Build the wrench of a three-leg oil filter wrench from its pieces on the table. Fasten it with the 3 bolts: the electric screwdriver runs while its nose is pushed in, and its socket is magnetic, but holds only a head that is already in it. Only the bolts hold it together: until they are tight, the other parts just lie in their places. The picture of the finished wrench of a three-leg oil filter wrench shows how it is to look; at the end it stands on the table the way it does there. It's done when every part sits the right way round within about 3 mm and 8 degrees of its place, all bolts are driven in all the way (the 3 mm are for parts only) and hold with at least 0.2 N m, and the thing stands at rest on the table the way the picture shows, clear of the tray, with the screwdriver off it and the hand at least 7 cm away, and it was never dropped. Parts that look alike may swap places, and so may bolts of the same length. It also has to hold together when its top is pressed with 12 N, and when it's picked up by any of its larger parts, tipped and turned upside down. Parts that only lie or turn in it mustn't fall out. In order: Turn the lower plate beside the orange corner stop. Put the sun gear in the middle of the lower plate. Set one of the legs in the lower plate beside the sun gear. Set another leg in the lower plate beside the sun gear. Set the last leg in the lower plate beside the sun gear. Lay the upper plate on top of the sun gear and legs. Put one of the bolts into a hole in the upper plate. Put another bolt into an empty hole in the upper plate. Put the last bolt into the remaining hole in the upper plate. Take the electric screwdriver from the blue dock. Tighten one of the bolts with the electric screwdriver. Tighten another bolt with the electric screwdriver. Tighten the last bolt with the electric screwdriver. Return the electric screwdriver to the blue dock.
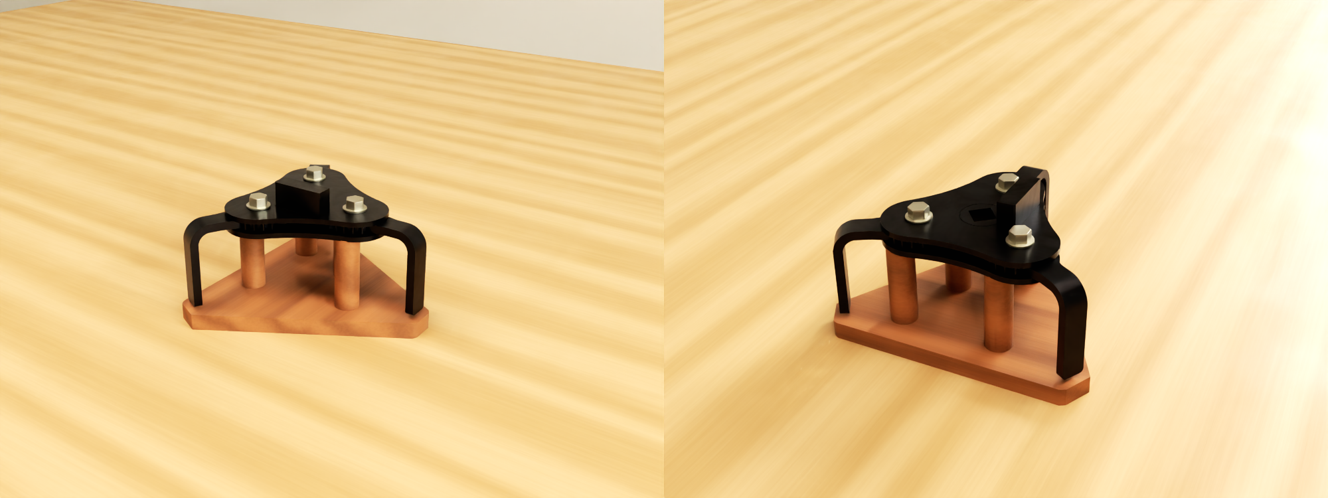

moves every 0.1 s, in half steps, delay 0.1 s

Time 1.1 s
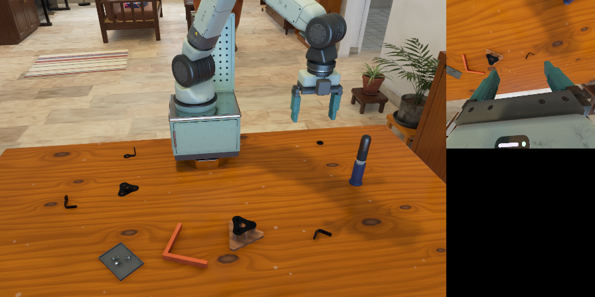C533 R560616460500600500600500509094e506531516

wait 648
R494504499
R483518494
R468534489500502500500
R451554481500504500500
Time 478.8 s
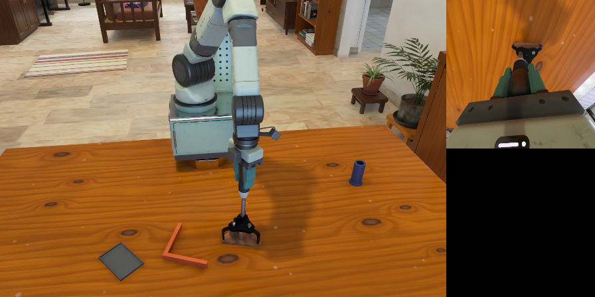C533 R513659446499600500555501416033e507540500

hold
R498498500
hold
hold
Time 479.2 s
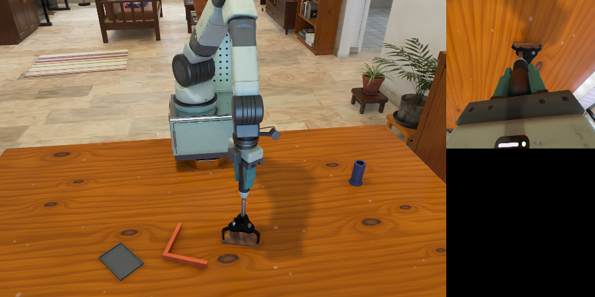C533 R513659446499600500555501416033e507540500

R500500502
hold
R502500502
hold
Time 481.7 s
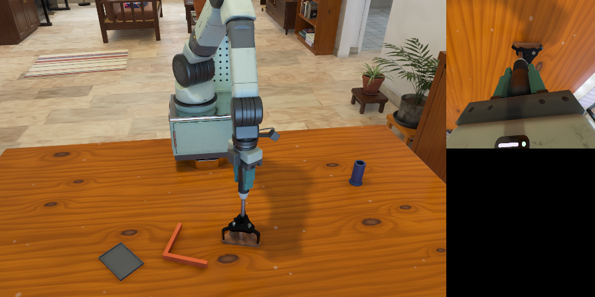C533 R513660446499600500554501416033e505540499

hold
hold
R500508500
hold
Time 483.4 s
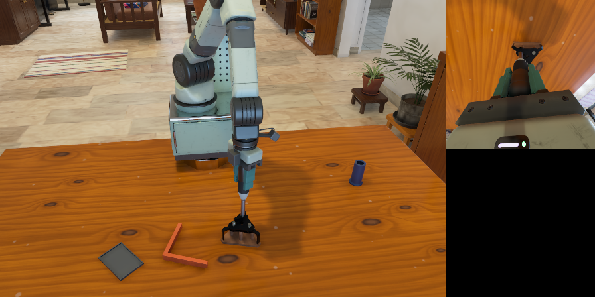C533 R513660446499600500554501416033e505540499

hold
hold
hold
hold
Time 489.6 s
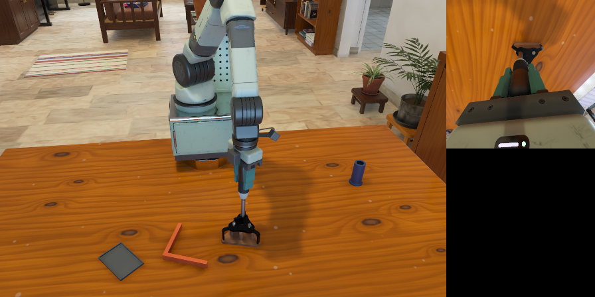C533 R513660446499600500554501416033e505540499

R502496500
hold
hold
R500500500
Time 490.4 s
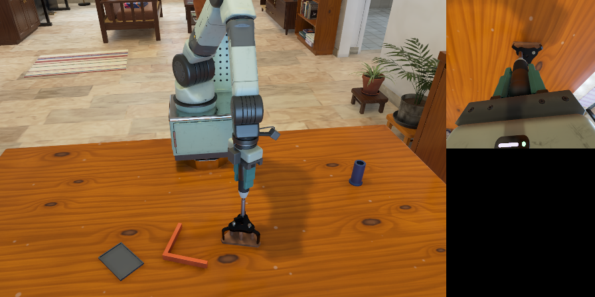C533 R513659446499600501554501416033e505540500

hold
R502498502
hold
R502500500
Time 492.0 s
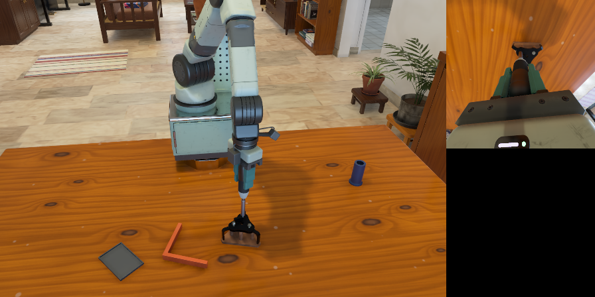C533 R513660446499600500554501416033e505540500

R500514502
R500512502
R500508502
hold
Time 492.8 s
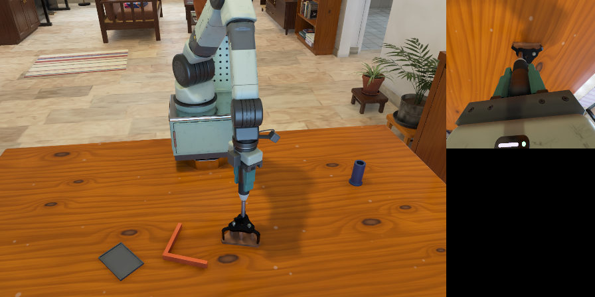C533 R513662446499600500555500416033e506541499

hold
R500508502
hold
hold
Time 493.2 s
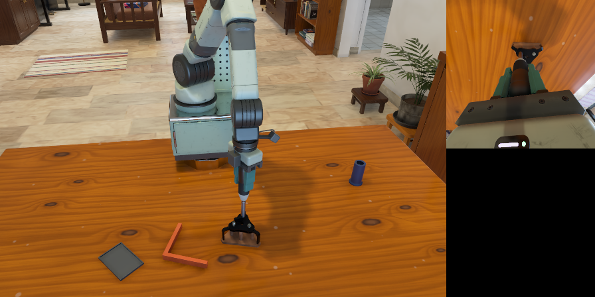C533 R513662446499600500555500416033e506541499

R500508502
hold
hold
hold
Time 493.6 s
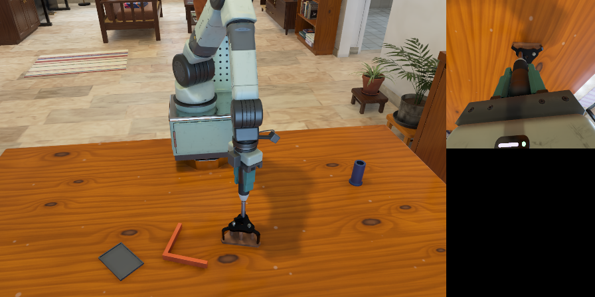C533 R513662446499600500555500416033e506541499

hold
hold
hold
R500510502
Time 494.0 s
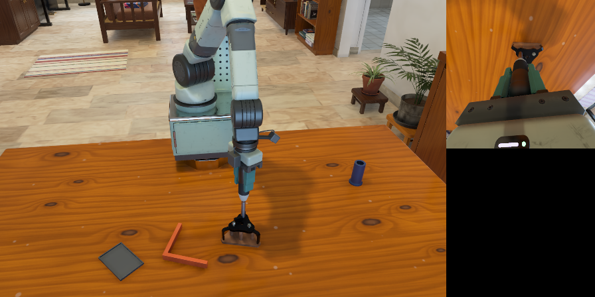C533 R513662446499600500555500416033e506541499

R500516502
R500516502
hold
hold
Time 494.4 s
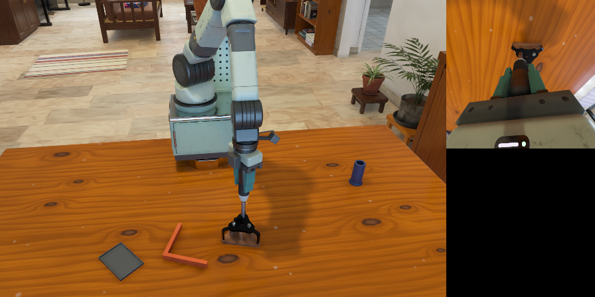C533 R513662446499600500555501416033e506541498

hold
R500514502
hold
R502516502
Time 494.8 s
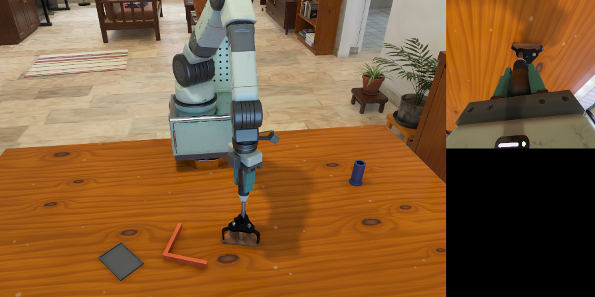C533 R513663446499600500555501416033e506541498

hold
hold
R500514502
hold
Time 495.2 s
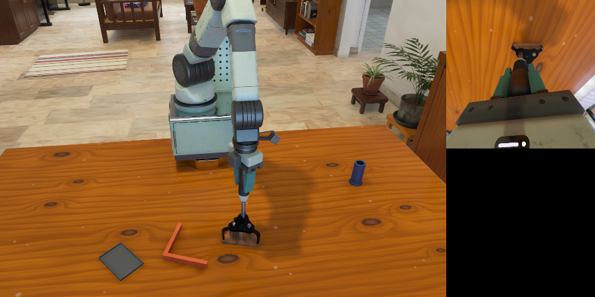C533 R513663446499600500555501416033e506541498

hold
R500516502
hold
hold
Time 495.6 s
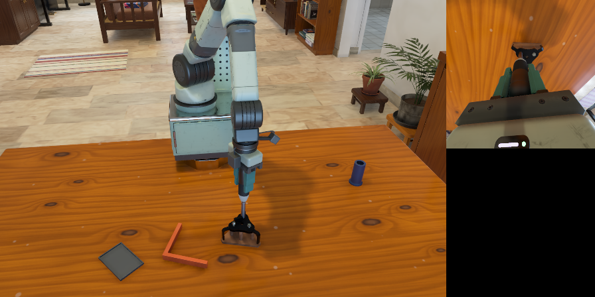C533 R513663446499600500555501416033e506541498

hold
hold
hold
hold
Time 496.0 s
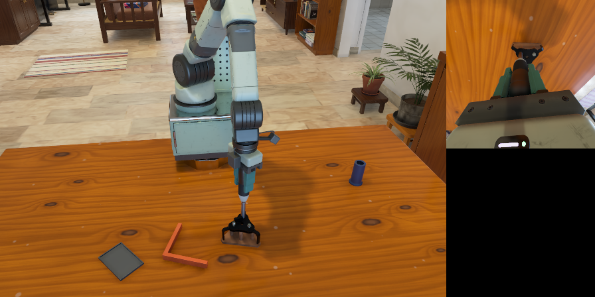C533 R513663446499600500555501416033e506541498

hold
R500518502500498500500
R502520502500496500500
R502522502498496500500
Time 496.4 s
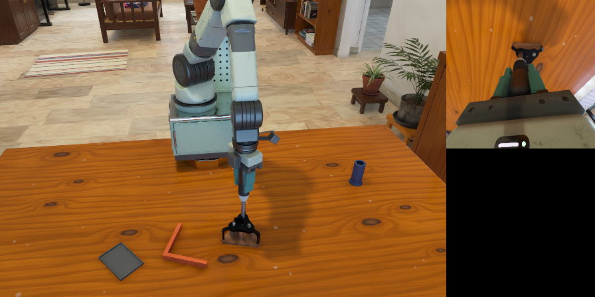C533 R513663446499600501555501417033e506541498

hold
hold
hold
hold
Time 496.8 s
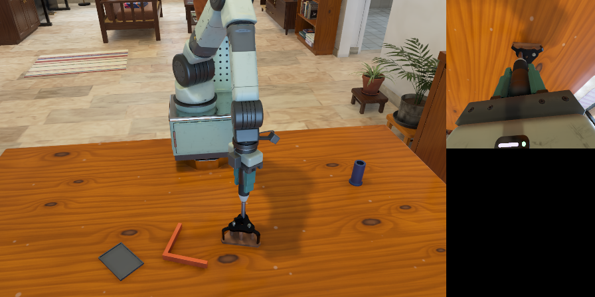C533 R513663446499600500556501417033e506541498

hold
hold
hold
R498456498
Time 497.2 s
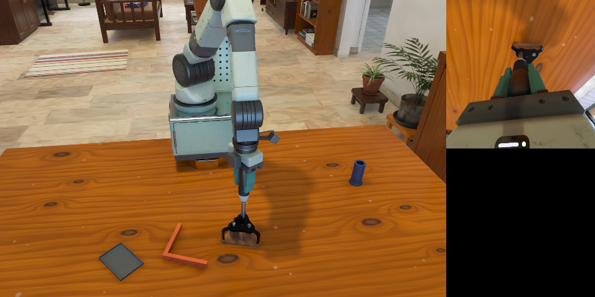C533 R513663446499600500556501417033e506541498

R497356493
R496336491
R497402495
hold
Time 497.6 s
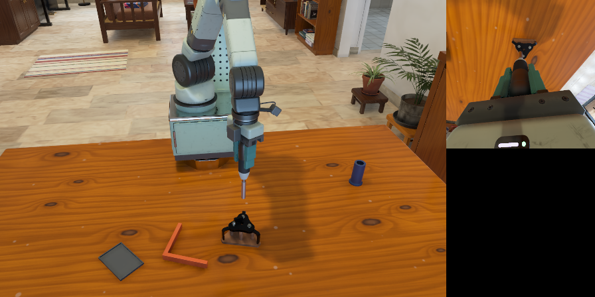C533 R513639445499600499556500417033e500532509

hold
hold
hold
R492508492
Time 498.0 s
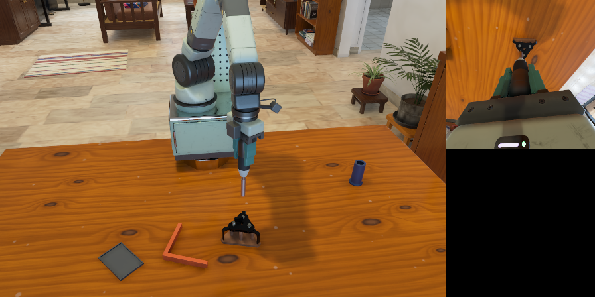C533 R513639445499600500556500417033e500532510

R480522481
R468544470
R463562463
R470564469
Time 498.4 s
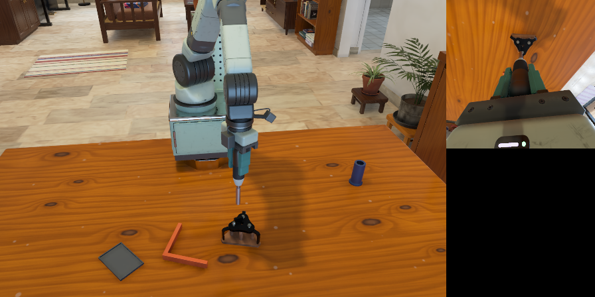C533 R508645440499600500556500417033e500534505

R482552482
R493530494
R498512500
hold
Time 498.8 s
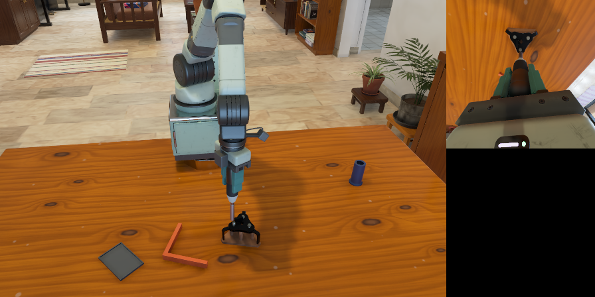C533 R505655437499600500556500417033e501540497

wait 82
R503500503
R509504506
R511508507
R505512503
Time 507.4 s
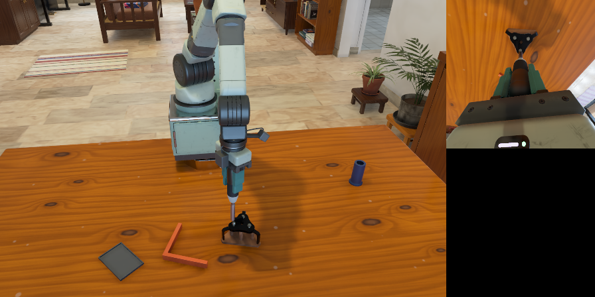C533 R505656438499600500556500417033e501540497

R500512502
R500512500
R500508500
R500506500
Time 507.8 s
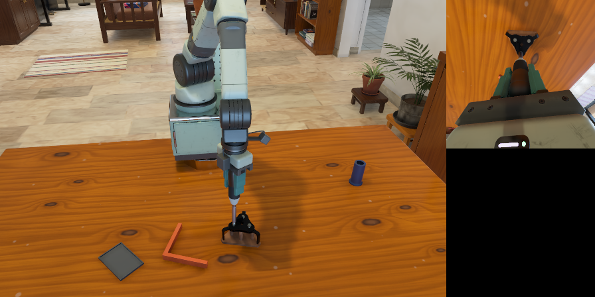C533 R506659438499600500556500417033e502541496

R500504500
R500504500
hold
hold
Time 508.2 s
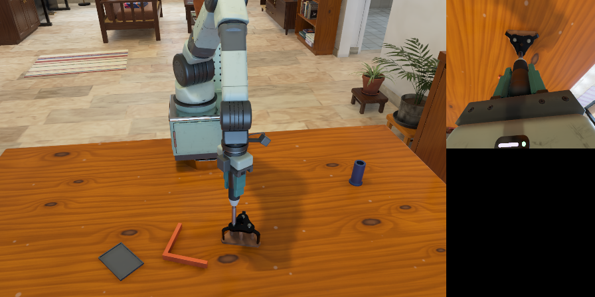C533 R506659438499600500556500417033e502542495

R500500500
hold
R500502498
R501502496
R499502496
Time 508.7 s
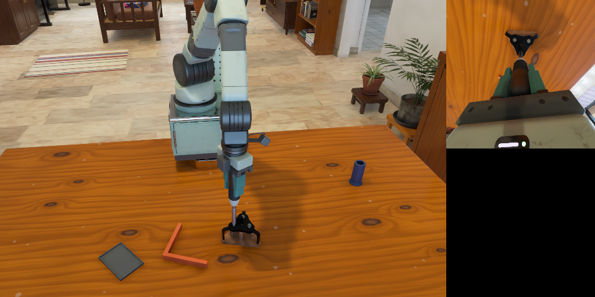C533 R506659438499600500556501417033e502542495

hold
hold
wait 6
R500506498
R500508498
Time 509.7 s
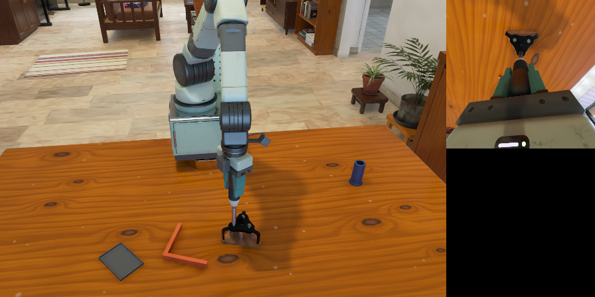C533 R506659438499600501556501417033e502542494

R500508498
R500508498
hold
hold
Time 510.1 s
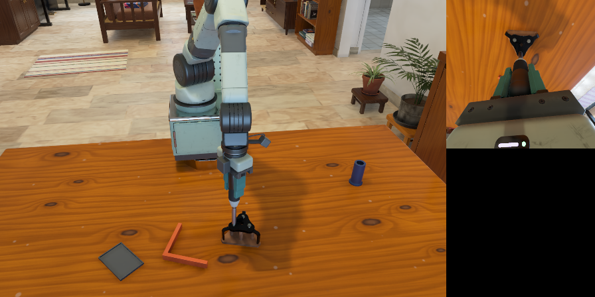C533 R506660438499600501556501417033e502543494

R498508500
R498510500
hold
R500510498
R500508498
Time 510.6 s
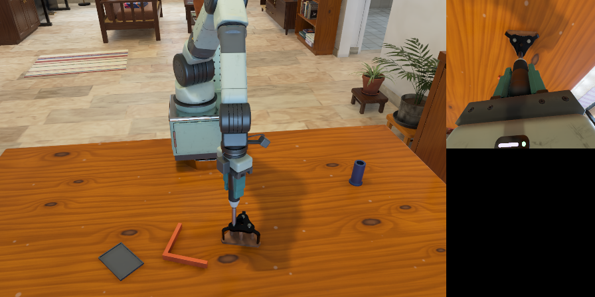C533 R506660438500600501556501417033e502543494

hold
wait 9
R500504500
R500498500
R500494498
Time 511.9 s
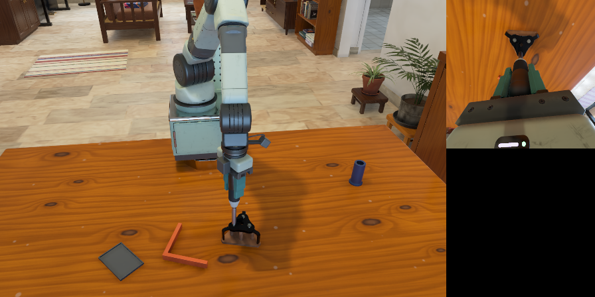C533 R506660438499600501556501417033e502543494

R498496498
R498498498
hold
hold
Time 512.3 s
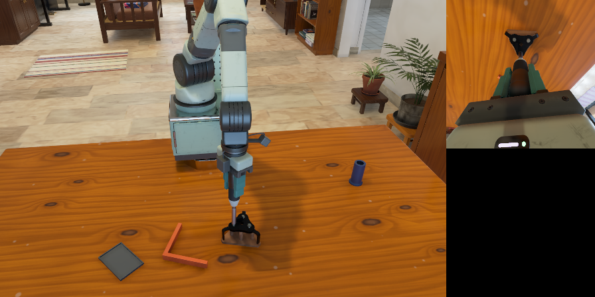C533 R506659437499600500556500417033e502542495

hold
hold
hold
hold
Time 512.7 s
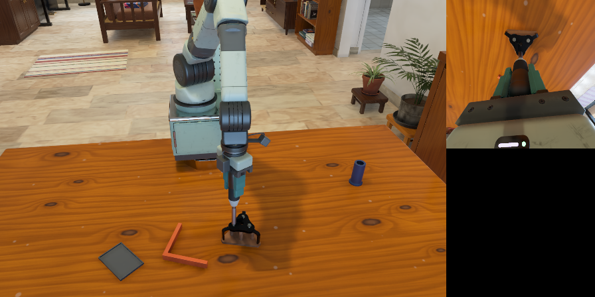C533 R506659437499600500556500417033e502542495

R500500502
hold
hold
R502498500
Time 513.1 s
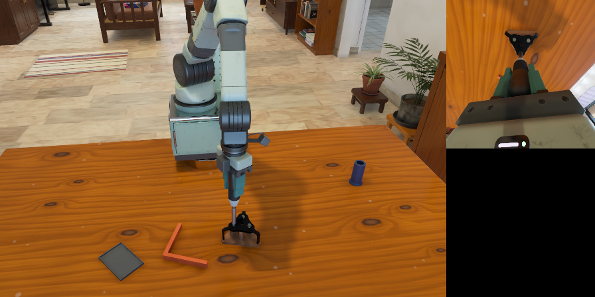C533 R506659438499600500556500417033e502542495

R502498498
hold
R500500498
hold
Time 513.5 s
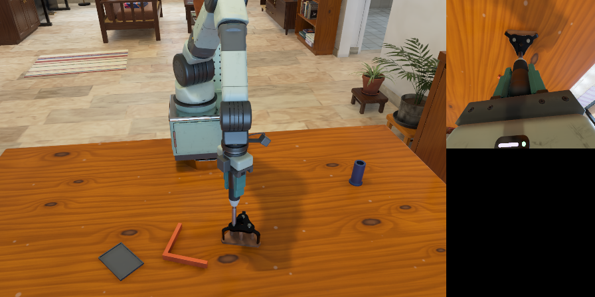C533 R506659438499600500556500417033e502542495

R500500500
hold
hold
hold
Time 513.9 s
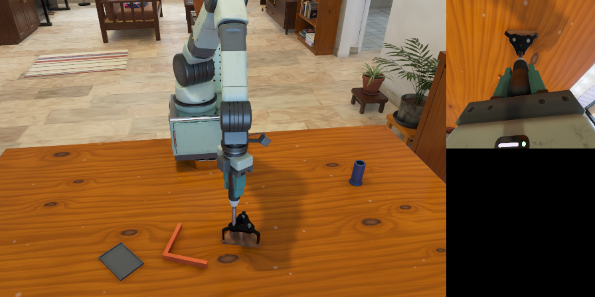C533 R506659437499600500556500417033e502542495

Re491500496
R500502500
R500506500
R500508500
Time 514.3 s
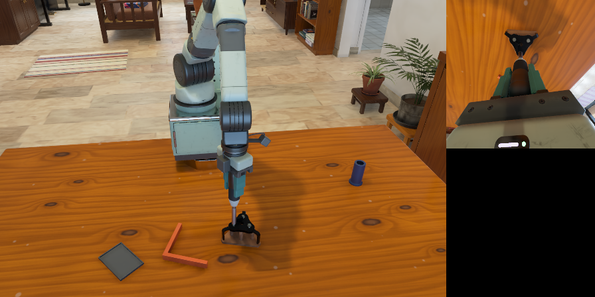C533 R506659437499600500556500417033e501542494

R500510500
hold
hold
R500508500
hold
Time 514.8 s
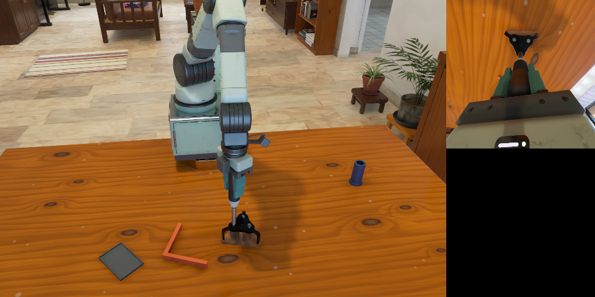C533 R506660437499600500556500417033e501542494

R500510500
hold
R500510500
hold
R500508500
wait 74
R500506500
R500498500
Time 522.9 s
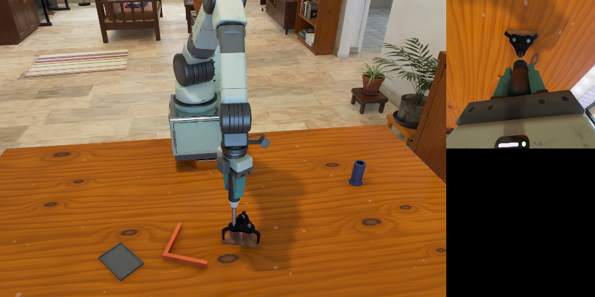C533 R506660437499600500556501417033e501543494

R500494500
R500496500
hold
hold
hold
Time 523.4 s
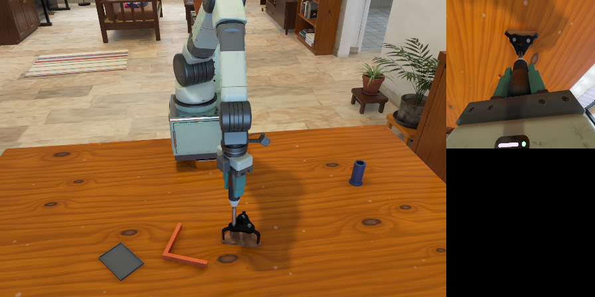C533 R506659437499600500556500417033e501542494

hold
R500500498
R498498498
R498500500
R498500502
R500500502
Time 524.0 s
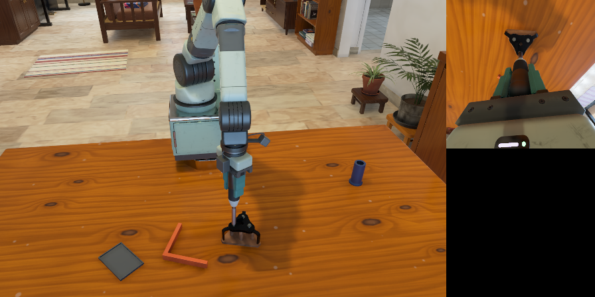C533 R506659437500600500556500417033e501542494

R502498502
R504500501
hold
R500498498
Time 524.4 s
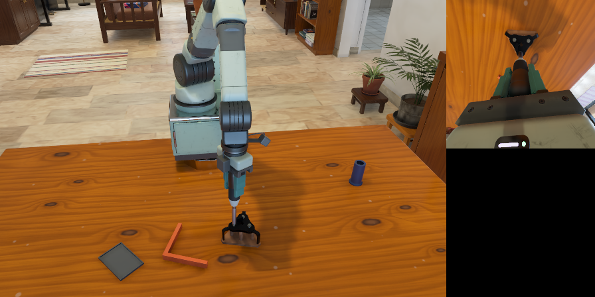C533 R506659438499600500556500417033e501542495

hold
R498500498
hold
hold
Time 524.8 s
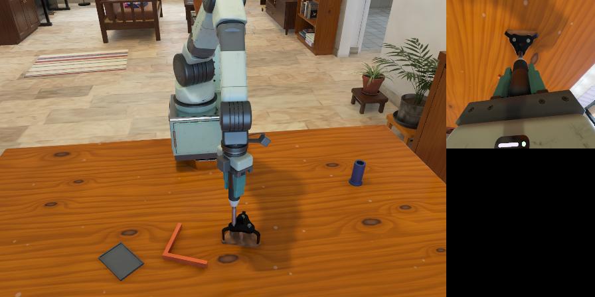C533 R506659437499600500556500417033e501542494

R500500500
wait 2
R500502500
R500506500
R500510500
hold
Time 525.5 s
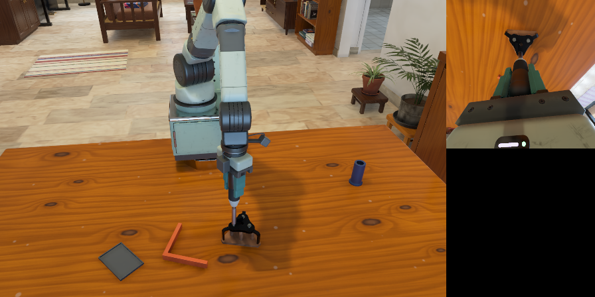C533 R506659437499600500556500417033e501542494

R500508500
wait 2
R500508500
R500510500
R500510500
R500510500
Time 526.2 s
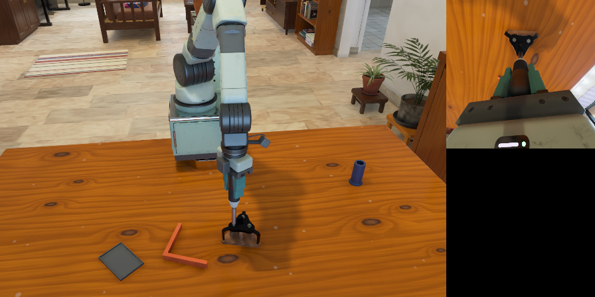C533 R506660437499600500556501417033e501543494

hold
R500508500
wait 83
R500504500
R500498500
R500494500
R500496500
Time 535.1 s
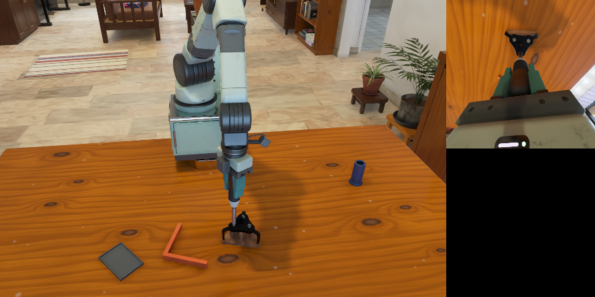C533 R506660437499600500556500417033e501542494

hold
hold
R500500498
hold
